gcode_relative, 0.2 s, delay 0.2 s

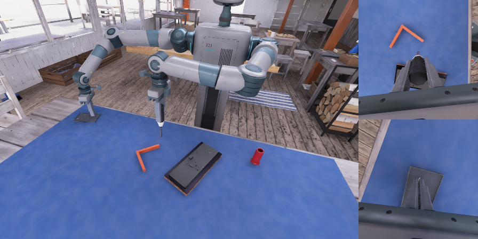R 379 -756 26, 0 0 -100, 93 36 0, 2. L 526 -194 248, 0 0 -100, -100 6 0, 32. Base. Camera 1121 57 726, -77 -20 -61, -29 96 4

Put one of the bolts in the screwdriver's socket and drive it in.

T1 G91 G1 X0.1 Y0.2 Z0.4 A0.0 B0.0 C0.0 S5.3
T2 G91 G1 X0.0 Y0.0 Z0.0 A0.0 B0.0 C0.0 S22.2
